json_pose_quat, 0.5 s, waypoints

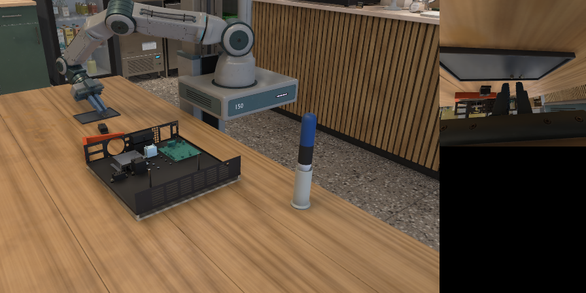R -226 -399 791, 75 21 -62, -27 96 0, 10. Base. Camera 1146 -868 1304, -72 54 -43, 59 80 0
{"arm": {"position": [-0.226, -0.399, 0.791], "rotation": [0.431, -0.123, 0.892, 0.058], "gripper": 0.010}, "base": [0.000, 0.000, 0.000]}

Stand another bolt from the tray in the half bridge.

{"arm": {"position": [-0.227, -0.399, 0.777], "rotation": [0.433, -0.100, 0.895, 0.047]}, "base": [0.000, 0.000, -0.001]}
